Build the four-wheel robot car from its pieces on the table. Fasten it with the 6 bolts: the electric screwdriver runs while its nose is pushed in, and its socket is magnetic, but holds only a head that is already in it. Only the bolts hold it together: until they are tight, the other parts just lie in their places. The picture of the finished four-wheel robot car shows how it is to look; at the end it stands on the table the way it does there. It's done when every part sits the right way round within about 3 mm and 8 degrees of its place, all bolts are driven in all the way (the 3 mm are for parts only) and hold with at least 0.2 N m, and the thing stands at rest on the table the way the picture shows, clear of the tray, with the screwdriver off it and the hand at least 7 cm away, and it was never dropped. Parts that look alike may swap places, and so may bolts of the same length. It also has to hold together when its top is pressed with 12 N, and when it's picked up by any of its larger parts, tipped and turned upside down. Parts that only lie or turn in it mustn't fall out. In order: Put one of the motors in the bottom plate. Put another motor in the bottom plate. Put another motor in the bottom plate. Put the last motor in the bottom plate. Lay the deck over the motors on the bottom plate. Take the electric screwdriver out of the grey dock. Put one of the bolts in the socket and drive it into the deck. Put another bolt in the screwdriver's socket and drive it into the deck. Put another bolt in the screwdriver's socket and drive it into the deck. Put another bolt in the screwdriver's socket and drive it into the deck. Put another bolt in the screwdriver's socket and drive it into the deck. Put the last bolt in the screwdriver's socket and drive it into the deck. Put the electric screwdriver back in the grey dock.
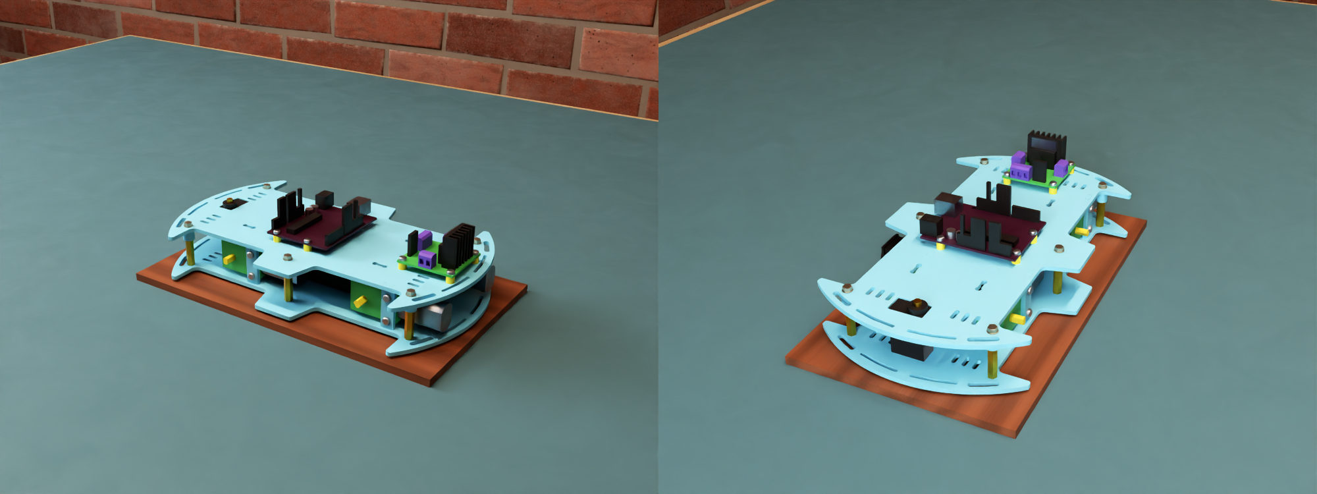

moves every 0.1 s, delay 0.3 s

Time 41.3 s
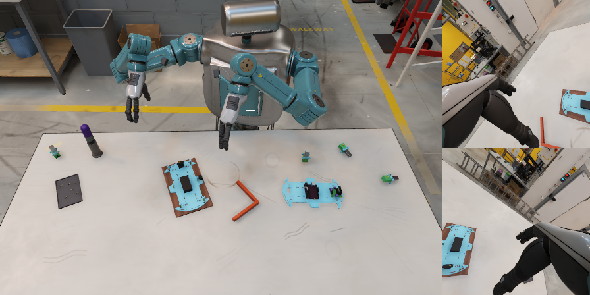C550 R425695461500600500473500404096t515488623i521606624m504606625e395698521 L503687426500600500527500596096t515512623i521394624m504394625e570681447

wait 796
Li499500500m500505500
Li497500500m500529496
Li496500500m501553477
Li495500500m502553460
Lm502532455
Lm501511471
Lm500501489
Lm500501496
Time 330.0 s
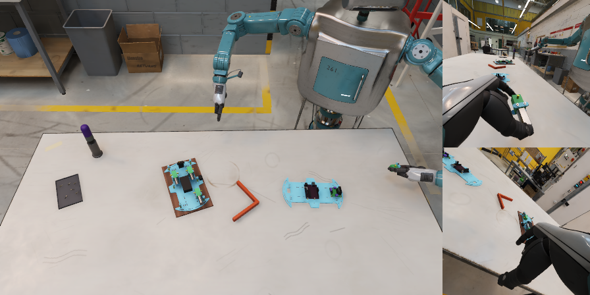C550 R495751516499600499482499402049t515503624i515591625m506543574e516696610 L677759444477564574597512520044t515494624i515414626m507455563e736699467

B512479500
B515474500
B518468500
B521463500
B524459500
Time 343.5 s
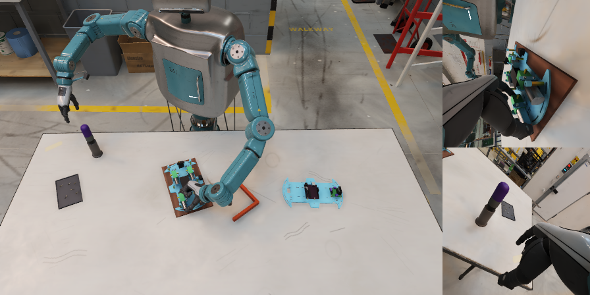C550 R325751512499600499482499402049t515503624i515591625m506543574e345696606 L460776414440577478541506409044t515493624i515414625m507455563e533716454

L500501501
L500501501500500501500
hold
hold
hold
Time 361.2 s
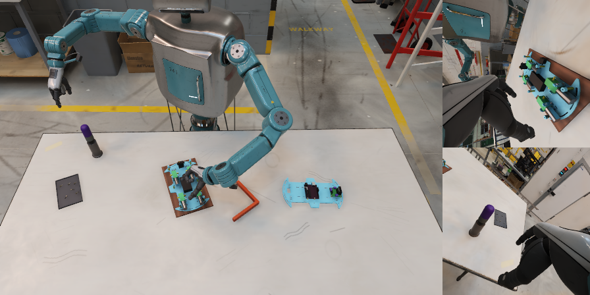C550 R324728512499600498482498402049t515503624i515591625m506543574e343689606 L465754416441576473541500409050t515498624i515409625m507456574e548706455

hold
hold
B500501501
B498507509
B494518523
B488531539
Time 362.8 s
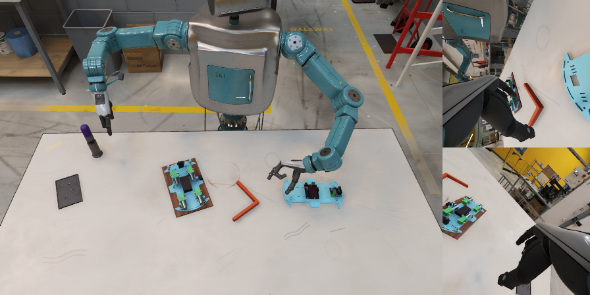C550 R392721464499600499517499402049t515503624i515591625m506543574e377687558 L557754422454576455570500429051t515498624i515409625m507456574e622706487

B501518522
B502533540
B502547554
B501555563
B501559567
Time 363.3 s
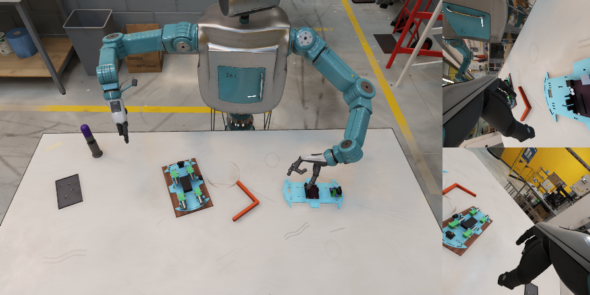C550 R408722456500600498525498403049t515503624i515591625m506543574e386687548 L576753427458576451575499434051t515498624i515409625m507456574e636706497

B501558567
B501553562
B501545553
B501534540
B501520524
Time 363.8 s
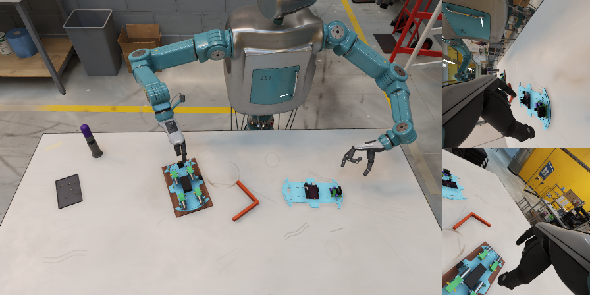C550 R466721431500600499547499412049t515503624i515591625m506543574e422687516 L636754442470576442589500454051t515498624i515409625m507456574e677706524

hold
hold
hold
hold
hold
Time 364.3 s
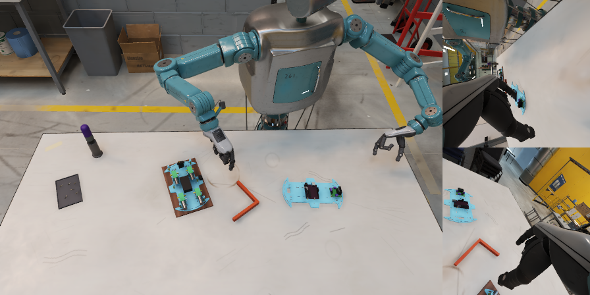C550 R499721424500600499558499419049t515503624i515591625m506543574e444687502 L666754457478576439594500466051t515498624i515409625m507456574e696706543

hold
hold
hold
hold
hold
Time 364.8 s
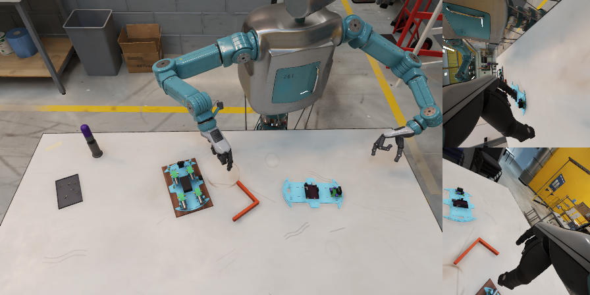C550 R498721424500600498558499418049t515503624i515591625m506543574e444687502 L665754456478576439594500465051t515498624i515409625m507456574e695706543

hold
Ri501501500
Rt500497500i502504500m499501508
Rt500492500i504509500m498508529
Rt500488499i505511499m498535547
Rt500488499m498555541
Ri503506499m500549521
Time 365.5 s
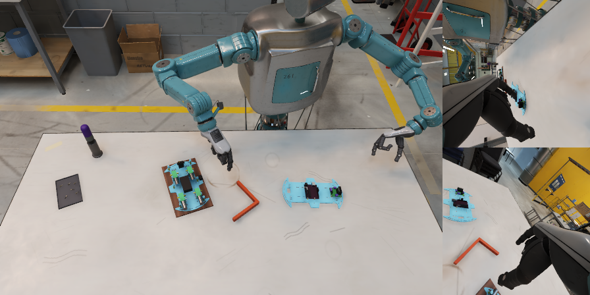C550 R498721424500600498558499418050t515503624i515592625m506543574e444687502 L665754456478576439594500465051t515498624i515409625m507456574e696706543

Rm501532504
Rm500515500
hold
hold
hold
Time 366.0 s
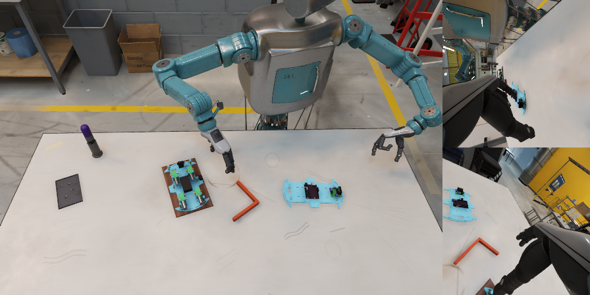C550 R498721424500600498558499418096t515488623i521606624m504599626e444687502 L665754456478576439594500465051t515498624i515409625m507456574e696706543

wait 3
Re502509499
Re503514498
R504502500500499500500t500510501i500496501m500496499e504512497
R514507500500496500500t500515501i500490501m500490499e503502494
R525511501500493500500t500516501i500488501m500489500
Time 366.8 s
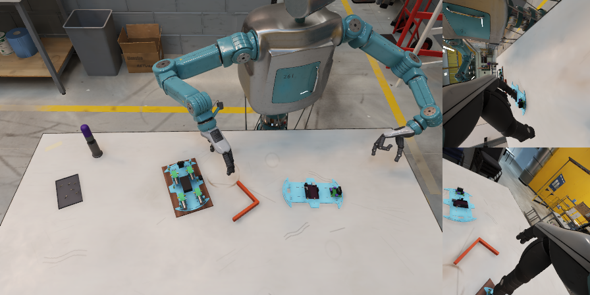C550 R498721424500600498558499418096t515488623i521606624m504606626e444688502 L665754456478576439594500465051t515498624i515409625m507456574e696706543

R532516502500491500500t500507500i500488500m500488500e505498486
R537518502500489500500t500503500i499500500m500499500
R543521502500488499500t500508500i500497500m500498500
R545522502500488500500t501515500i500494500m500496500
R546522502500487500500t501519499i500488500m500493500
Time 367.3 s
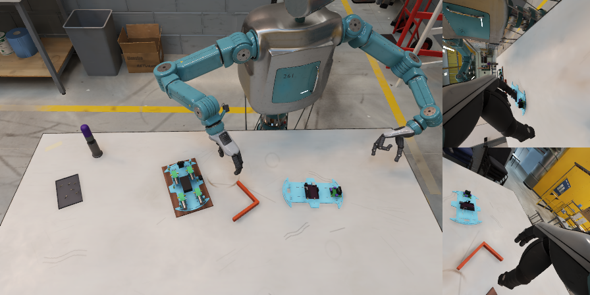C550 R507725424500600499565499424075t515504624i521593626m504594625e446689498 L665754456478576439594500465051t515498624i515409625m507456574e695706543

R545522502500487500500t500496500i500497500m500495500
R544523501500487500500
R544522501500487500500
R544521501500488500500
R543521502500488500500
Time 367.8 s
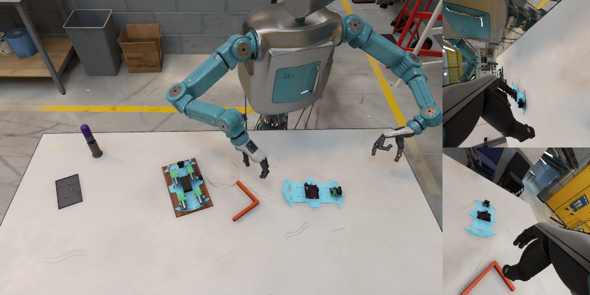C550 R528736426500600499579499439052t516519624i521584626m504589625e459707487 L665754456478576439594500465051t515498624i515409625m507456574e695706543

R544521503500487499500
R544521503500487499500
R544521503500488500500
R544521502499488500500
R544521501499487500500
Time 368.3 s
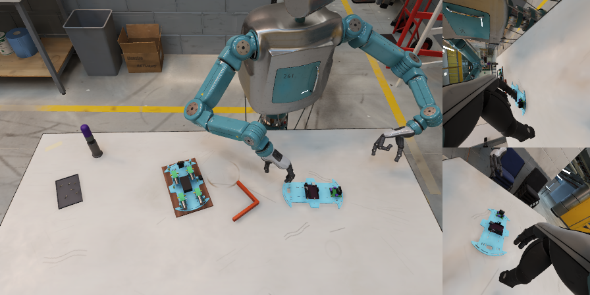C550 R553748427500600500592500461065t515507624i521587626m504588625e476718478 L665754456478576439594500465051t515498624i515409625m507456574e695706543

R544520501500487500500
R542519501500488500500
R538518502500490499500
R532516502500491499500
R524512502500493500500
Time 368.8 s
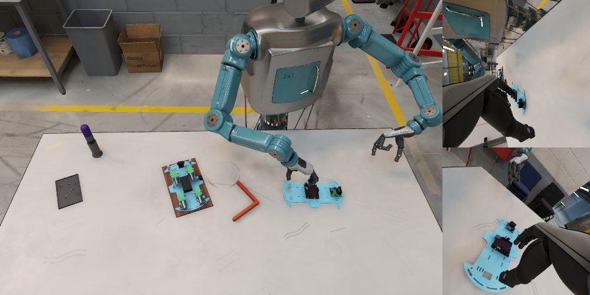C550 R577760429500600500599500484065t515507624i521587626m504588625e496723472 L665754456478576439594500465051t515498624i515409625m507456574e695706543

R512506501
R503502500499499500500
hold
hold
hold
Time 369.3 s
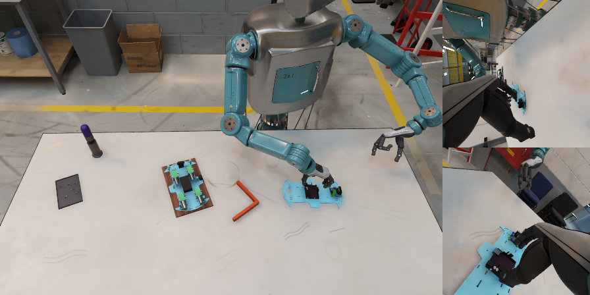C550 R591767430500600500600500498065t515507624i521587626m504588625e510724470 L665754456478576439594500465051t515498624i515409625m507456574e695706543

hold
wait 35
R499507500
R498515500
R498520501
R499521500
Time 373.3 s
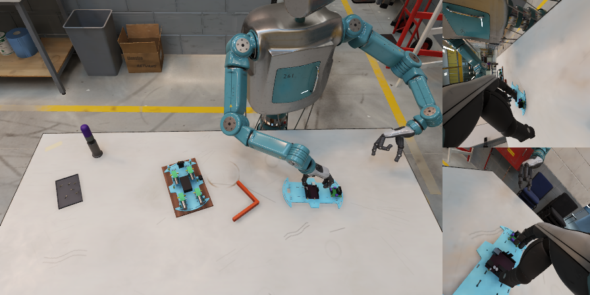C550 R591767430500600499600500498065t515507624i521587626m504588625e510724470 L665754456478576439594500465051t515498624i515409625m507456574e695706543

R499518500
R500513500
R499508500
hold
hold
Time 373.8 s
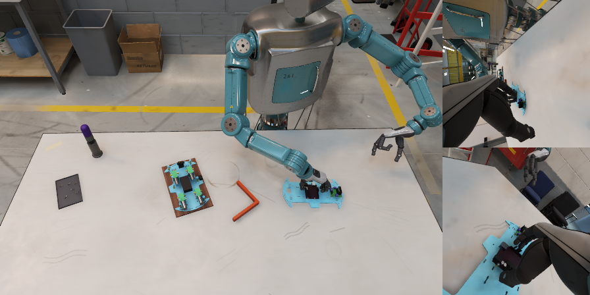C550 R591775430500600500600500498065t515507624i521587626m504588625e511726472 L665754456478576439594500465051t515498624i515409625m507456574e695706543

R500500500t500502500i500499500m500498500
Rt500503500m500499500
Rt500508500i500496500m500498500
Rt501513500i500492500m500496500
Rt501513499i500492499m500495499
Rt500510499i500492499m500494499
Rt499497500i500501500m500499500
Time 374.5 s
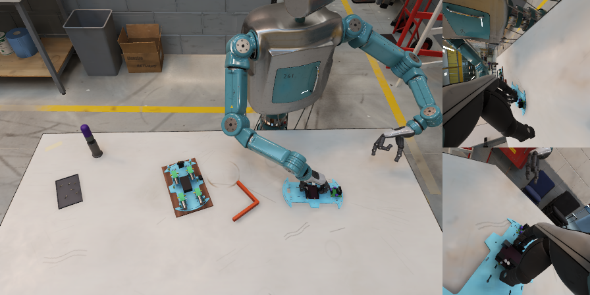C550 R590778430500600499600500498061t515510624i521585626m504586625e511727473 L665754456478576439594500465051t515498624i515409625m507456574e695706543

Ri500500501m500498500
Rt500498500
Rt500502500i500498500m500500501
Rt501508499i500495499m500499500
hold
R500500500m500498500
Rt500506500i500495500m500498500
Rt500507500i500494500
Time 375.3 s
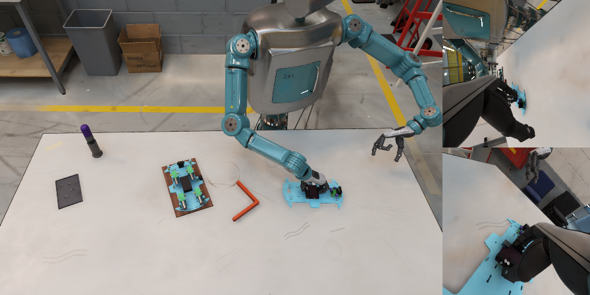C550 R591778430500600499600500498050t515515624i521580626m504581625e511727473 L665754456478576439594500465051t515498624i515409625m507456574e695706543

R500495500t500509499i500493499m500497499
R500490500t500511498i500493499
R501484499t501512498i499492499m500496499
R501481499t501513498i499491499
R500485499t501513498m500496500
Rt501514498i500490499m500495500
Rt501515498
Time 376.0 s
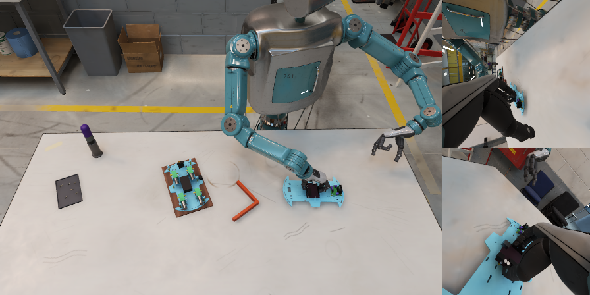C550 R591774430500600499600500498046t515517624i521579625m504579625e511726472 L665754456478576439594500465051t515498624i515409625m507456574e695706543

hold
Rt501513498m500496499
hold
hold
Rt501512498i500492499
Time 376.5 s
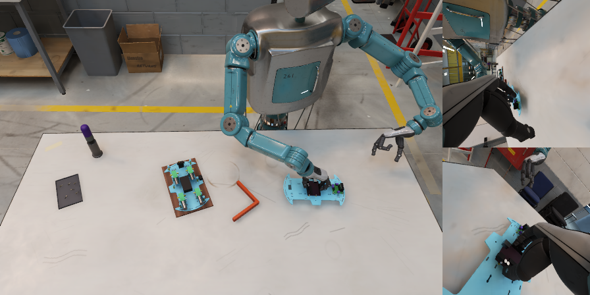C550 R591771430500600499600500498046t515518624i521578625m504579626e510725471 L665754456478576439594500465051t515498624i515409625m507456574e695706543

Rt501511498
Rm500497499
hold
Ri499492499
Rt501512498m500496499
Rt501513498i499491499
hold
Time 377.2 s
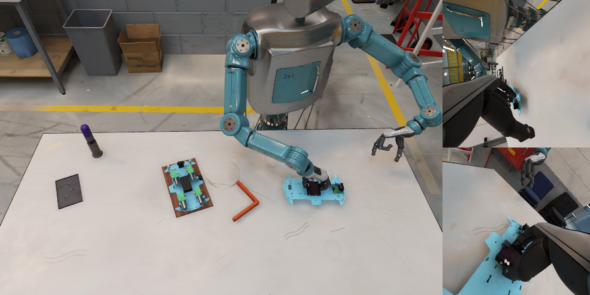C550 R591771430500600499600500498046t515517624i521578626m504579625e510725471 L665754456478576439594500465051t515498624i515409625m507456574e695706543

Rt501514498
hold
Rt501513498
hold
hold
hold
hold
hold
Ri500491499
hold
hold
hold
Rt501512498
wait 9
R494497501500502500500
R484494501500505500500
R471492501500508500500
R460490502500510500500
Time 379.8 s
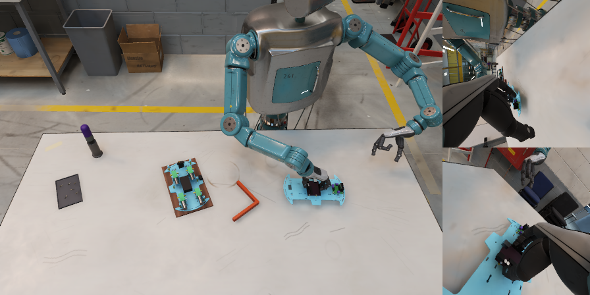C550 R591771430500600499600500498046t515518624i521579626m504579625e510725471 L665754456478576439594500465051t515498624i515409625m507456574e695706543

R454489503500512500500
R452488503501513500500
R451488504501513500500
R449488505500513500500
R448489506500513500500
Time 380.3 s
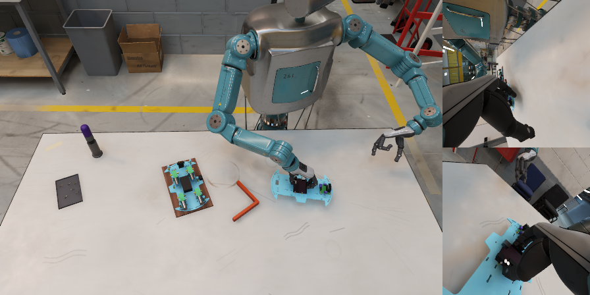C550 R574767430500600499599500483046t515518624i521579626m504579625e494726475 L665754456478576439594500465051t515498624i515409625m507456574e695706543

R448491506501513500500
R449492505501513500500
R450493505500513500500
R450493505500513501500
R450494505501513501500
